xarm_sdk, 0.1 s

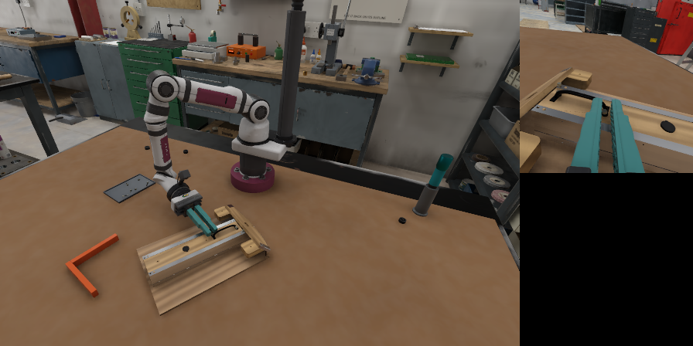R 352 30 64, 38 90 -21, 92 -38 7, 10. Camera 785 337 599, -78 -30 -55, -39 92 4
arm.set_servo_cartesian([352.0, 29.6, 64.3, 162.9, -77.2, 84.4])
arm.set_gripper_position(106)

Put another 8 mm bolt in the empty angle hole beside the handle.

arm.set_servo_cartesian([351.3, 28.9, 65.9, 162.9, -77.2, 84.5])
